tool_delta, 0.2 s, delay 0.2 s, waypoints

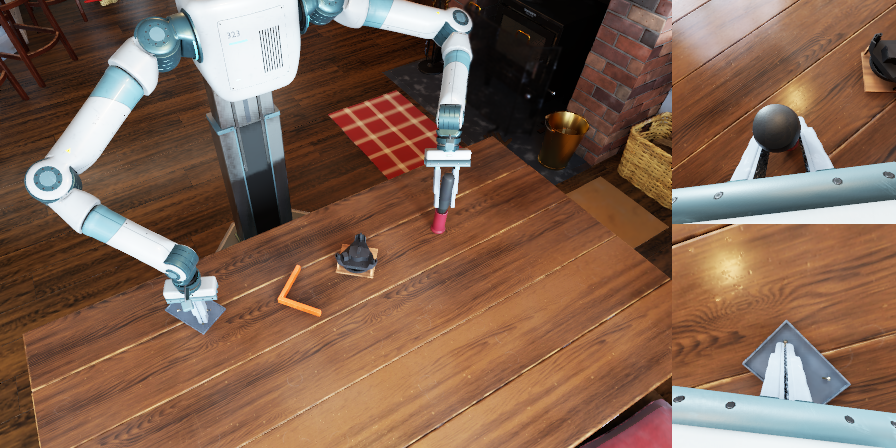R -395 1204 712, -1 100 0, -100 -1 -8, 2. L 314 1089 1037, -1 87 -50, -100 0 1, 37. Base. Camera 1220, -1 75 66, 100 2 0

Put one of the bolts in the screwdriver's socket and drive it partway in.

R500495485500500500499 L510500483500500500463 B500500500
